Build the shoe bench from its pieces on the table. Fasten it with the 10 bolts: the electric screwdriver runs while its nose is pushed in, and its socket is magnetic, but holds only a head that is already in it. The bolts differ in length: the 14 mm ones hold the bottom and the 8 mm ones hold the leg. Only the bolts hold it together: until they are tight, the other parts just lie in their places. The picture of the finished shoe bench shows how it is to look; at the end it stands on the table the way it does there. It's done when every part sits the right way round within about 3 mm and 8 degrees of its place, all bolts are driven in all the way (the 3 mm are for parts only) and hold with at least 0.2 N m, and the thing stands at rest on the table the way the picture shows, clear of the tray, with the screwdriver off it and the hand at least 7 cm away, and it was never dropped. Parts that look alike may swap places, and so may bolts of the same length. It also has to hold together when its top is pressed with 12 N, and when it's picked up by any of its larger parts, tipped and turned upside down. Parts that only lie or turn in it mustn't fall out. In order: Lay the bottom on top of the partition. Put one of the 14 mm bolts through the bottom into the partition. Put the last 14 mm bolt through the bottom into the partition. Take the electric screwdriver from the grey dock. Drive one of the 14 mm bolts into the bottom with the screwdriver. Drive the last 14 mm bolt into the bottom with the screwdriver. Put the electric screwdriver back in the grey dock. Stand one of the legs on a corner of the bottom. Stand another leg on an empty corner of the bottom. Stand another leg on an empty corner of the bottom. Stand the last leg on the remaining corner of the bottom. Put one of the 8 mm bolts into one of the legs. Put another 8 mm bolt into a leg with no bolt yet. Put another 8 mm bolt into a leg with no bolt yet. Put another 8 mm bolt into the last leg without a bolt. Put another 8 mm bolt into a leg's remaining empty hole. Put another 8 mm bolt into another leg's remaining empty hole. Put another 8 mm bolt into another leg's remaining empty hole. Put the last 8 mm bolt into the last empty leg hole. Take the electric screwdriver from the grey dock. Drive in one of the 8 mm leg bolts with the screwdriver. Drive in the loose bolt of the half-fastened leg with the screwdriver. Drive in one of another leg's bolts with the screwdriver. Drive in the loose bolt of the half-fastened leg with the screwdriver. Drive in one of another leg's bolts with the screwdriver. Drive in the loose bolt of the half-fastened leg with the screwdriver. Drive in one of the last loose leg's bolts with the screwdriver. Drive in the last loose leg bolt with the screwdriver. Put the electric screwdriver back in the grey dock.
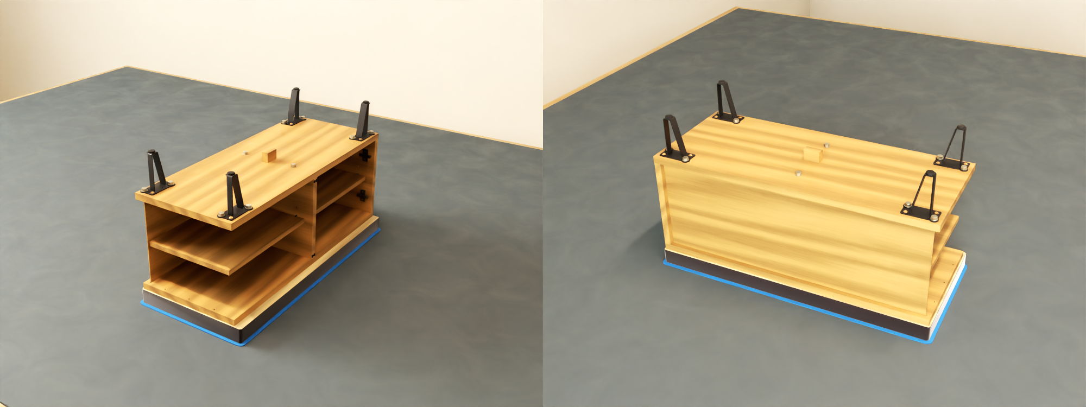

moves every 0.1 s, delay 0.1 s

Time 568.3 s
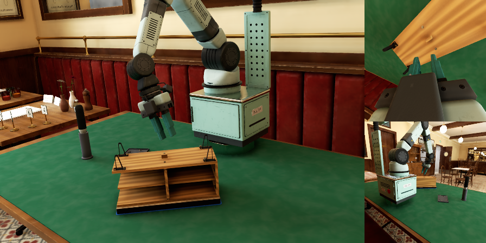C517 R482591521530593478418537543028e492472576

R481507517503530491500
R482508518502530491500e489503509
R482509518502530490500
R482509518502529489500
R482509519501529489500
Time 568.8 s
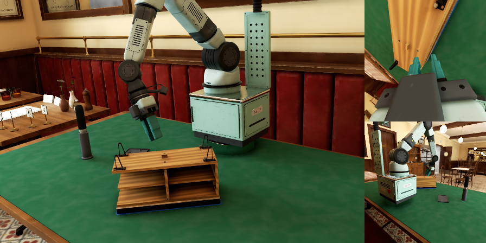C517 R471595529531589465461545580028e485475581

R483510519501529489500
R482511520501529489500
R482511521500529489500
R482512523499529488500
R483512523499529488500
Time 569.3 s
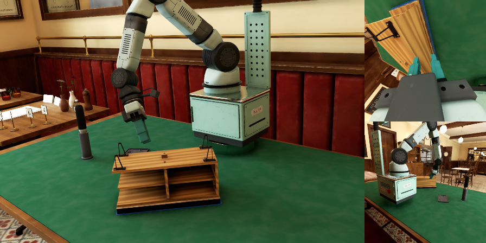C517 R461601540527583451518546587028e475479590

R483512523499529488500
R484513523498528488500
R484514524497528488500
R484515525496529487500
R483516527495529487500
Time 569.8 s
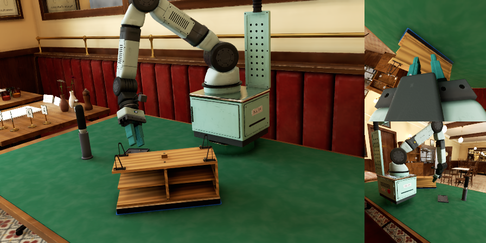C517 R452608552515576437569538562028e465486602

R483516527494528487500
R485515527493527488500
R485516529492528488500
R486516529492527488500
R486517531490527488500
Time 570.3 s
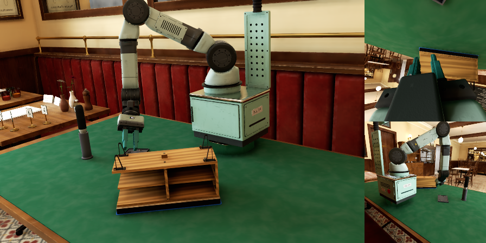C517 R443616566497566425596522515028e456497618

R484518533489528489500
R485519534488527491500
R487519534487525493500
R490517531488521495500
R492512524491516498500
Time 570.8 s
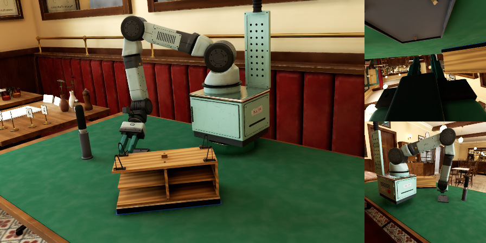C517 R435626583471552420594502467028e452514638

R495507515494510500500
R498503506
hold
hold
hold
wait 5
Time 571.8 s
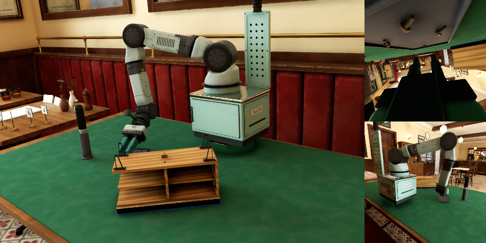C517 R433628587464548420591500459028e452519643

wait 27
R501501500500500500482
R501502500
R502503500
R502504500
R502505500
R501505499
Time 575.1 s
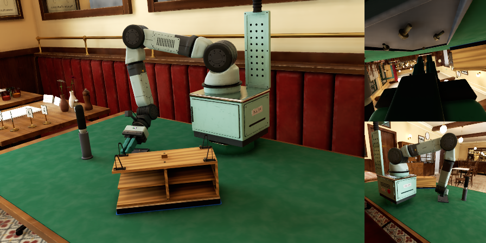C517 R434629587464548420591500459010e452521644

R500504499
R500504499
R500505500
R500506500
R500504500
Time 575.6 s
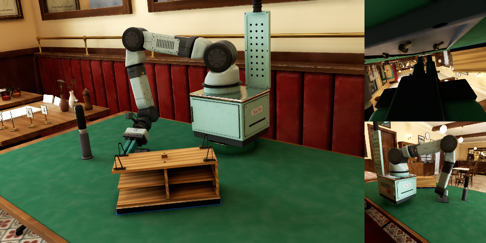C517 R434632587464548420591500459010e451523643

R500502500
hold
hold
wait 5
R500501500
R500502501
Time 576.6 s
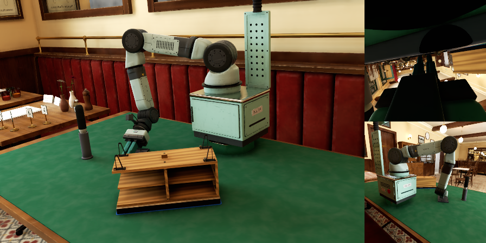C517 R434633587464548420591500459010e451524644

R500503501
R500503500
R500503499
R500503499
R500500501
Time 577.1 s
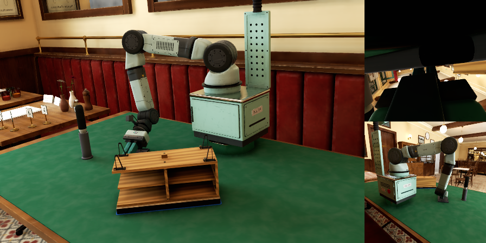C517 R434634587464547420591500459010e451525644

hold
R500500500
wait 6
R500500500500500500497
hold
hold
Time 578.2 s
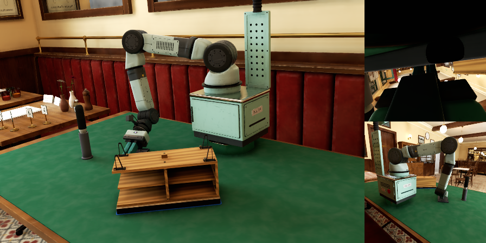C517 R434634587464548420591500459008e451525644

R500500500500500500497
hold
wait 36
R500498500
R499491499501499501500
R498486496502495503500
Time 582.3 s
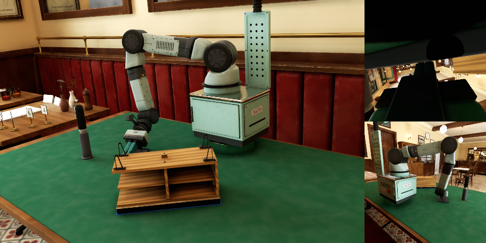C517 R434632587464548420591501459006e451523643

R496487490506488509500
R494490486509481515500
R493491483509478518500
R494491482509477519500
R494491481509477519500
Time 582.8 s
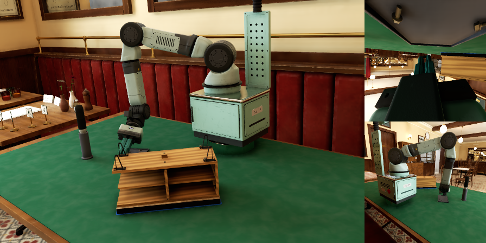C517 R431626580477551417595530492006e450515633

R494490480509476519500
R494490479509477519500
R494491479508477520500
R495491478507476519500
R495490477507475519500
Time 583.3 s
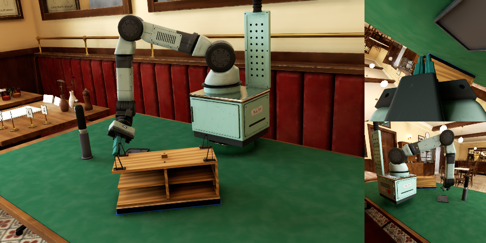C517 R429621568494557418572560536006e451509620

R495490476506476519500
R495490476505476519500
R495490476505475519500
R496489476505475519500
R497489475504475519500
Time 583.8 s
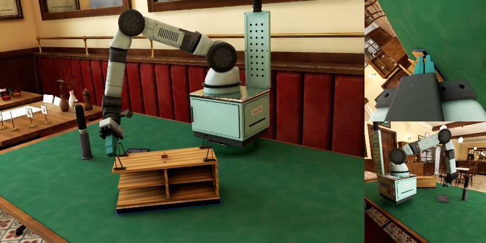C517 R427616555509564424523573564006e453503608

R497489475503475518500
R498490474503474518500
R499490474503474518500
R500489473503474518500
R500489473503474517500
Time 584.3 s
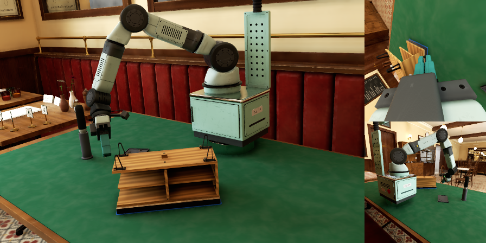C517 R427610542520572434467569565006e457500596

R500490472503473517500
R500490471502472516500
R501490471502473516500
R503490472502473515500
R503490471502472515500
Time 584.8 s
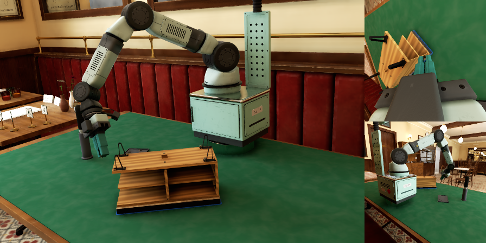C517 R429605527527581448422550537006e462498583

R503490472502472515500
R504490472502473514500
R505489470502471514500
R505490470502471514500e514502472
R505489471502472513500
